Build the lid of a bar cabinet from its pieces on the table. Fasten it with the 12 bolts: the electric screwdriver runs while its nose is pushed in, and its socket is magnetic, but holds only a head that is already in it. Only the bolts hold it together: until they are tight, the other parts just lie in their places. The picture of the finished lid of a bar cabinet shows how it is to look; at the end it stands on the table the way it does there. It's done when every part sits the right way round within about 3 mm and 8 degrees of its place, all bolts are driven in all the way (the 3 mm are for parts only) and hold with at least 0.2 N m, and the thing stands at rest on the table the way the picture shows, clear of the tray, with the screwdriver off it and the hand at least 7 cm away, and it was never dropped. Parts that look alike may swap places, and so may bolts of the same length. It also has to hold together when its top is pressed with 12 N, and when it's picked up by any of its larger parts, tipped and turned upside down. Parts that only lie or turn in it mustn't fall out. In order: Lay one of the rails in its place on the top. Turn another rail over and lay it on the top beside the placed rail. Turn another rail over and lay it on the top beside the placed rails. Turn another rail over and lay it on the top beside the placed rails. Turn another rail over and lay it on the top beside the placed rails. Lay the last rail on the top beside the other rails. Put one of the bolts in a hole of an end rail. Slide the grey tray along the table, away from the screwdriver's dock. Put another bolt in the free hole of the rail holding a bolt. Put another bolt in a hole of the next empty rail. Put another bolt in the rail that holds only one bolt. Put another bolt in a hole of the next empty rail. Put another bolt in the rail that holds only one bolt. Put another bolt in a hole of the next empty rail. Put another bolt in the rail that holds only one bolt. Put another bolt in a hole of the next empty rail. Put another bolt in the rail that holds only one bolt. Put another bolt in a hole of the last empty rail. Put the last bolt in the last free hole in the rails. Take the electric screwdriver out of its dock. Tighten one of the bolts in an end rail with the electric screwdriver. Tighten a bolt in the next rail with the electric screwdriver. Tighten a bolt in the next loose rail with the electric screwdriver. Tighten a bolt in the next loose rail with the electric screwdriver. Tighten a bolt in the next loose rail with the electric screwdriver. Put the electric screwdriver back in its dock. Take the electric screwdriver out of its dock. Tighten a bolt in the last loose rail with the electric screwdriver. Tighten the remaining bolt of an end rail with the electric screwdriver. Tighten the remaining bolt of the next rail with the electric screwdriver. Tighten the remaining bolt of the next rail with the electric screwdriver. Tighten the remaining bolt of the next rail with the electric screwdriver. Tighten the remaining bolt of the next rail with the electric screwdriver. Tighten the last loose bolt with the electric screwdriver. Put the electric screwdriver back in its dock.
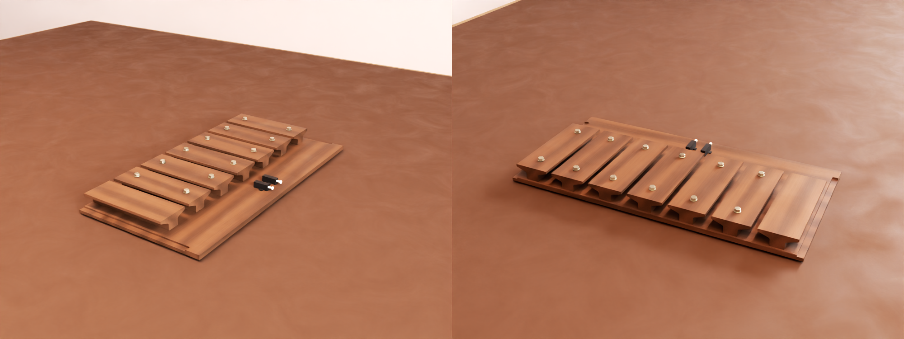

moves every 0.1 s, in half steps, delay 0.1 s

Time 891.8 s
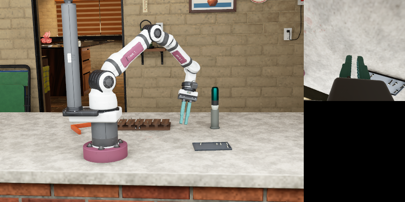C510 R536604673481590462598519496010

R547510440466514490500
R548512442466514492500
R546516442466514492500
R539524450470512492500
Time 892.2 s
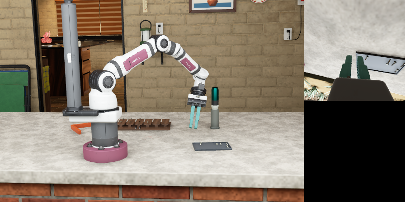C510 R546606661480580443597511481010

R531532459474510493500
R519530470483506495500
R507524482
R500516492
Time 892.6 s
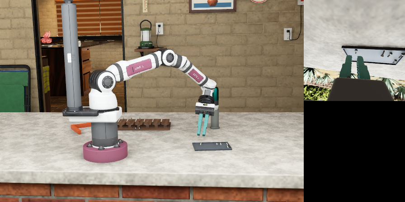C510 R551611653478571433596504473010

hold
hold
hold
hold
hold
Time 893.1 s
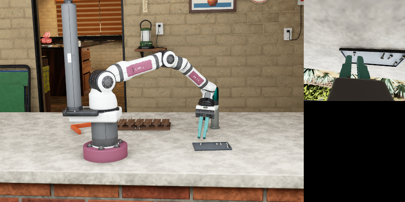C510 R551613652479571432596503474010

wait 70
R500502498
R499506494
R496512491498498500500
R496514489
R496512489500498500500
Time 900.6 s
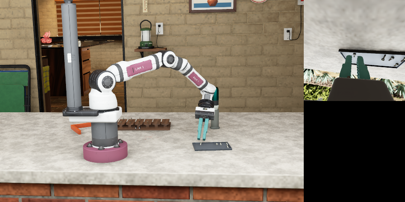C510 R550615650479570432597503475010

R496510493
R497508494500498500500
R499506494
R499504496
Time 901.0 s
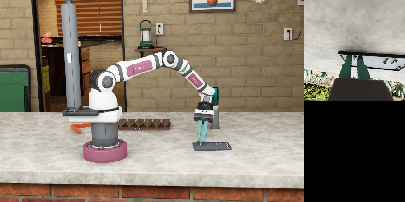C510 R550617649480570431597504476010

R500502498
hold
hold
R500500498500500500490
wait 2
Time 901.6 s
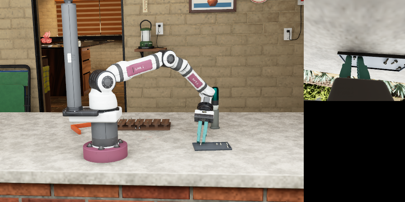C510 R550617649480570431597504476006

hold
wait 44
R500488502
R497472505502500500500
R486458523511496502500
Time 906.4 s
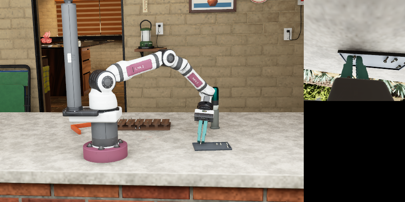C510 R549614649481571432597503476006

R476450543519494502500
R465452562527492505500
R457460572534490506500
R454468576536488505500
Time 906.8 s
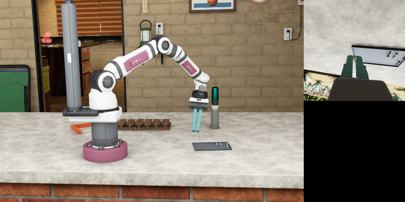C510 R543605661483582445598509484006

R454476578536490505500
R456484578536490505500
R456490578538490505500
R454492578538490505500
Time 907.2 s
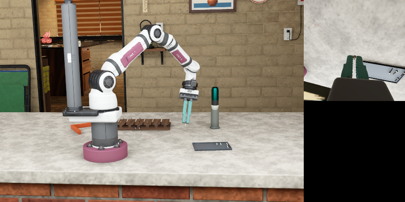C510 R534601677485593465599514495006

R452492579538488505500
R452494579538488505500
R455494580538488507500
R455494582538490507500
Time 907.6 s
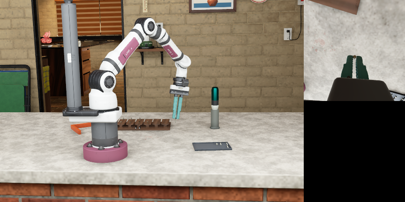C510 R524600694484598489598517507006

R456496586538490505500
R455500584538488505500
R459504580538488505500
R457504580538488505500
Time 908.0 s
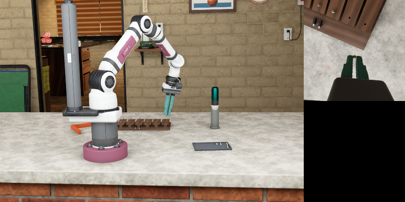C510 R515600711481597513597516520006

R454504578538490505500
R456506576538490505500
R459508573535490503500
R461508571533490504500
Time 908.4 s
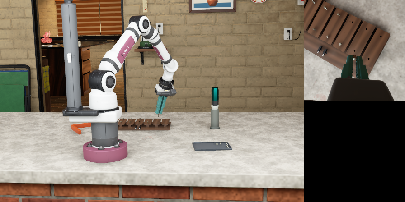C510 R506602727477591535594512531006

R463510569531490504500
R465510562529492504500
R468510555527492503500
R476514543523494502500
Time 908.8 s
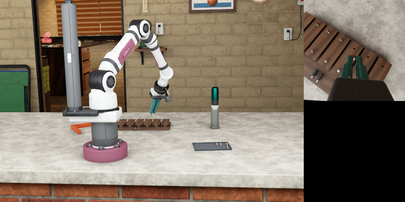C510 R499604741472581551592507539006

R481518530516496501500
R491520516510498500500
R497520507
R500514502
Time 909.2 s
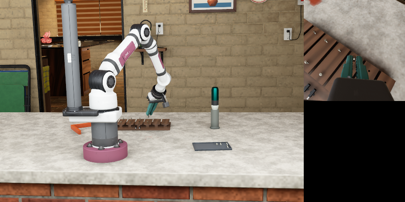C510 R496607745471577557591504541006

hold
hold
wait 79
R500502500
hold
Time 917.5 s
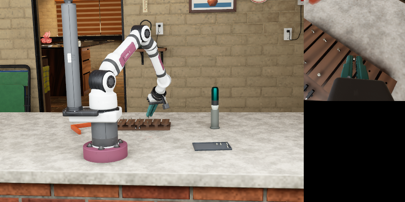C510 R496608745471577557591504541006

R500504498
R500504498
R500504500
R500504500
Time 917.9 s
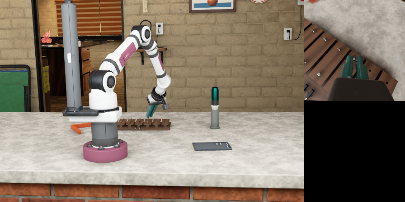C510 R496609745471577557591504541006

R500506500
R500506500
R500508500
R500508500
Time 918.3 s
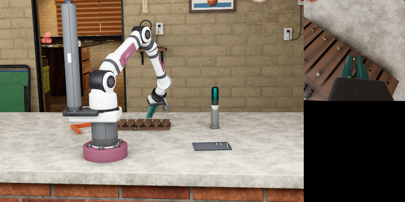C510 R496610745471577557591504541006

R500510500
R502508502
R502504502
hold
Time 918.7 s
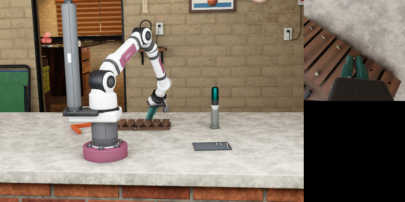C510 R496612745471577557591504541006

R500500500
hold
hold
hold
